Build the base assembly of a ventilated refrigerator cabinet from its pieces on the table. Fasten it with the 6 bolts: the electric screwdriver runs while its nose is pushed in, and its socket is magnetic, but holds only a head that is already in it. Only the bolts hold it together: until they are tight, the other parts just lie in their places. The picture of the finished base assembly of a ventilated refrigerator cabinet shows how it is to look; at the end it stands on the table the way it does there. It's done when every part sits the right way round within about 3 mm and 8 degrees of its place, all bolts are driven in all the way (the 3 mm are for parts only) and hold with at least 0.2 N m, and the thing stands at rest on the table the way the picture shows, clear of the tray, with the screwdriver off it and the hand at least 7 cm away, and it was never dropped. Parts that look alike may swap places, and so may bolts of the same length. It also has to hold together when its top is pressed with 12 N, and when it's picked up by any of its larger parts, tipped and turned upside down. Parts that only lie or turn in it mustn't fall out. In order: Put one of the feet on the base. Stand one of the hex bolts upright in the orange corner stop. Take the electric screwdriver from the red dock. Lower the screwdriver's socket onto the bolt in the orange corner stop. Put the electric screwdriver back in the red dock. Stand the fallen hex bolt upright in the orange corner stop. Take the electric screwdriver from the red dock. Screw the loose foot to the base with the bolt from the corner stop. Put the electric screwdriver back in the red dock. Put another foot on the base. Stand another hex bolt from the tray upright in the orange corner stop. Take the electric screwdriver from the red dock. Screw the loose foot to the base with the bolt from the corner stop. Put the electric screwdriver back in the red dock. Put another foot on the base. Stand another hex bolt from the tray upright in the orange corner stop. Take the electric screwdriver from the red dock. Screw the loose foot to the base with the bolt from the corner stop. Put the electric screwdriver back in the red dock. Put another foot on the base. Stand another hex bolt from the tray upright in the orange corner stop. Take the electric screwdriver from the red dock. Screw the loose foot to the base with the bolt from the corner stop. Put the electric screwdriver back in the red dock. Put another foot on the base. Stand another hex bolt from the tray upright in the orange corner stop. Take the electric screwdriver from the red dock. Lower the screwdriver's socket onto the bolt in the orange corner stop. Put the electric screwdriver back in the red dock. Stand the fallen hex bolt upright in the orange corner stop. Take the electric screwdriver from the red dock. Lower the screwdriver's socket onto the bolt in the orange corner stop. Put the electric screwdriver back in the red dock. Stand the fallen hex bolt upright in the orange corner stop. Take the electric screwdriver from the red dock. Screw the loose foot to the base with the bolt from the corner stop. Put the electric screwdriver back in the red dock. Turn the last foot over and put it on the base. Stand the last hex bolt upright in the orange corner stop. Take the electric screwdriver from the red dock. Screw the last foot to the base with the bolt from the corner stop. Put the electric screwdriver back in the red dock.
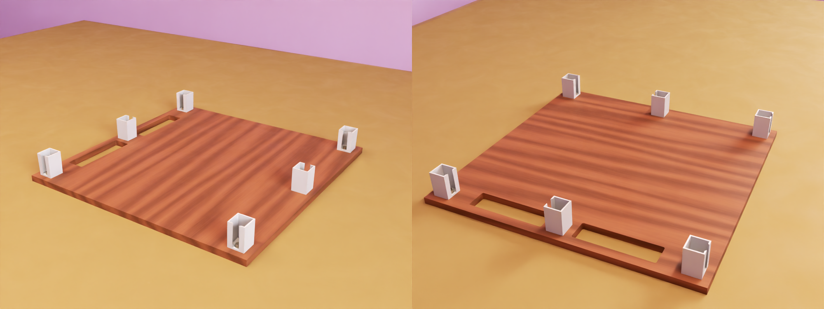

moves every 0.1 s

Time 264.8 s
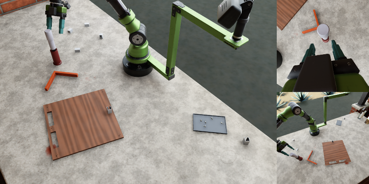C547 R389696540484584448404500529051e457621526

R537483512508517497500
R539485510510520497500
R536488509512520496500
R531493510514520494500
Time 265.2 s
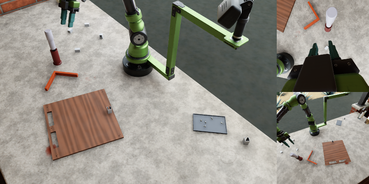C547 R405690545475591466416497554038e481612524

R525498510516520492500
R519503509516519491500
R513507509516518491500
R508512509515518489500
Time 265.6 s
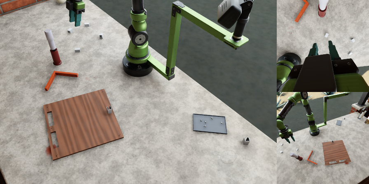C547 R414691549481598495434490575038e494610525

R503518509513518486500
R500523508511517484500
R496527507509517483500
R492530506507517482500
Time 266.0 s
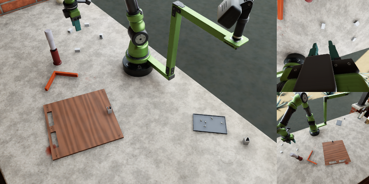C547 R414700553505599515453489588038e478612520

R490532506505516481500
R489534505503515480500
R487536503501515479500
R487536503501514480500
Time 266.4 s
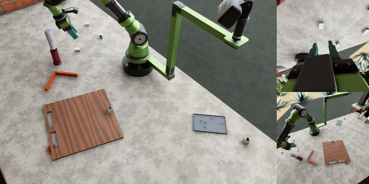C547 R409715555538591515473496596038e449627515

R488535503500512481500
R491533502500510484500
R495529501500507489500
R499522500500504493500
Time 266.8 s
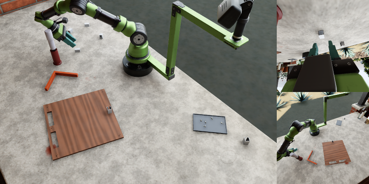C547 R405729556561579507488500599038e431647519

R501514500
R501507500
R501503500
hold
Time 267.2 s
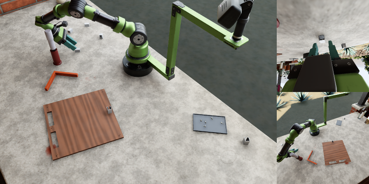C547 R406733556563577506489500599038e429650519

hold
hold
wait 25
R501502500
R502505500
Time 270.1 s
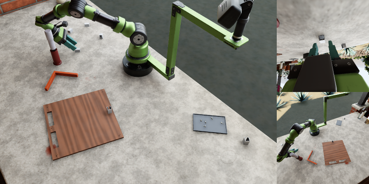C547 R406733556563578507489500599038e429650519

R503508500
R504510500
R504511500e498504496
R503509500
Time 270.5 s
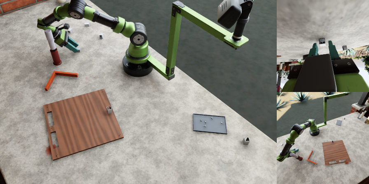C547 R407738556563577506489500599038e428652519

R502506500
R502503500
R501501500
hold
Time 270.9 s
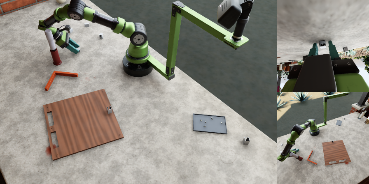C547 R408739556563577506489500599038e428652518

R500500500500500500462
hold
hold
hold
hold
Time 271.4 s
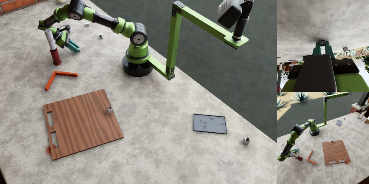C547 R408739556563577506489500599018e428652518

hold
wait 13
R500496500
R500492498499500501500
R502485494498500504500
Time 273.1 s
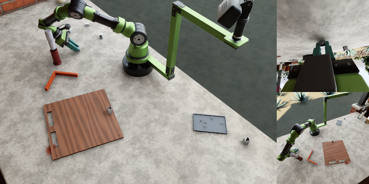C547 R408737555562578506489501599018e428651518

R505478488496501508500
R508472481494502514500
R510469474493502518500
R510469468493501521500
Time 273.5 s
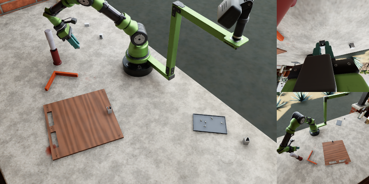C547 R412725546542591497490508599018e442633516

R509470463494501523500
R507473459497500525500
R505477456499500525500
R503481454500499525500
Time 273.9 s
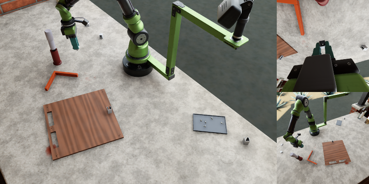C547 R415714528506600493487507599018e471615515

R500485453502499524500
R497489451504499523500
R495493450504498522500
R493496449503498520500
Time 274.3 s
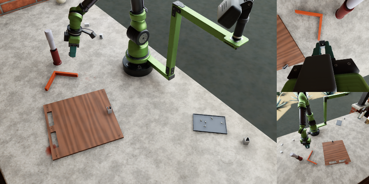C547 R413709506472596498483497599018e491610521

R492499449503498518500
R492502448502498517500
R492504448501498515500
R492506448500498513500
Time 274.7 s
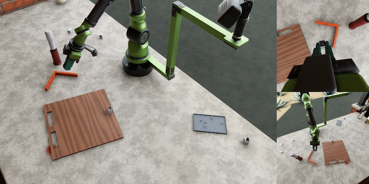C547 R410710483450587499481489598018e490610517

R491508447499497512500
R491510448498497511500
R491512449497497509500
R491513449496496508500
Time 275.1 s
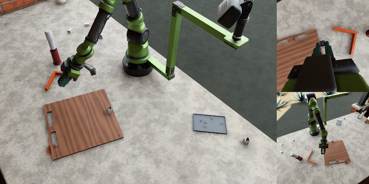C547 R407715460438578494477489597018e483614502

R490513449496496508500
R490513450495496507500
R491514450495496506500
R492515451494495505500
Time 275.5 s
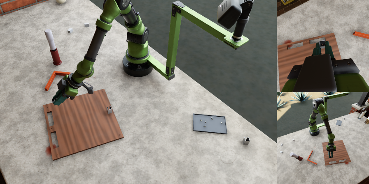C547 R404722437432572484471493596018e479621485

R492516452494495505500
R492517456494496505500
R493518462495496504500
R495517472496497503500
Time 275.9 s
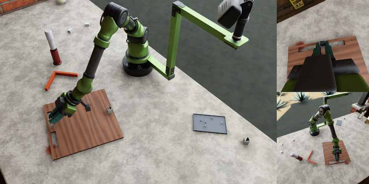C547 R402730419430566474465499594018e476631472

R496516483497499502500
R497512493
R498507499
hold
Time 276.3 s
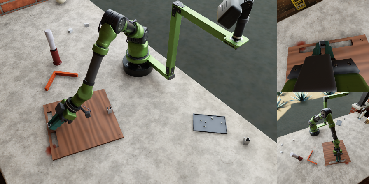C547 R401735416429565473464500593018e474636468

hold
hold
R500500500
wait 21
R499501500
R498502500
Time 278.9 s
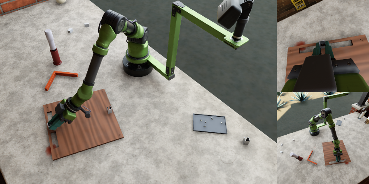C547 R401735416429565473465500594018e473636468

R498503500
R498503500
R498503501
R499503501
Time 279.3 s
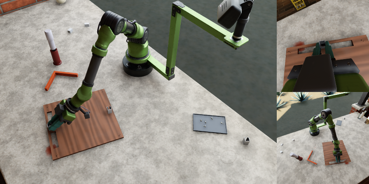C547 R400736416429565473465500593018e473637467

R500503500
hold
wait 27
R500501500500500500516
hold
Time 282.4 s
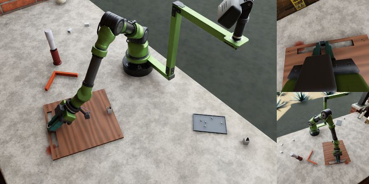C547 R400737416429565473465500594018e472638467

hold
R500500500
hold
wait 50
R500499500
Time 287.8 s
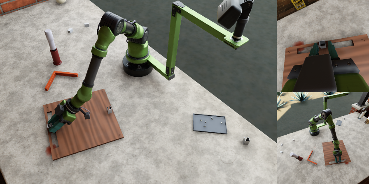C547 R400737416429565473465500594034e472638467

R501496501e505498500
R504492501
R507486502
R511482503500501500490
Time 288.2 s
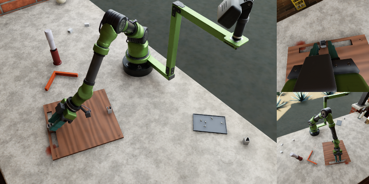C547 R402733417429565473464500593034e475635468

R518480503499501499500
R527481503499501497500
R536484502499502494500
R545488500499504492500
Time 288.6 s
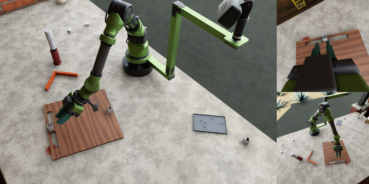C547 R413725418431568473466503594024e481627475

R550490499499504492500
R553492499500504491500
R554493500500505491500
R554493500499505491500
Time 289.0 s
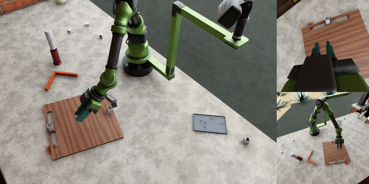C547 R435721418439575477473508596024e487621482

R555494499499505491500
R555495499500505491500
R555496499500505491500
R556497500500506490500
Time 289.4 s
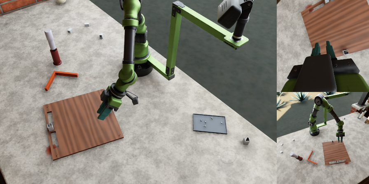C547 R459718418448583480482512598024e492618486

R556498500500506491500
R555499499500505491500
R555500499500506491500
R555502499500506491500
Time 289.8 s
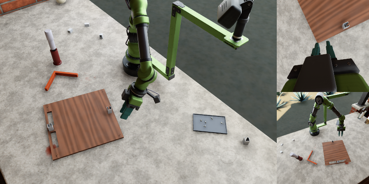C547 R484718418458589484492514599024e497618487

R555502499500505491500
R555503500501505491500e505505490
R555505500501506492500
R555506500501506492500e503509484
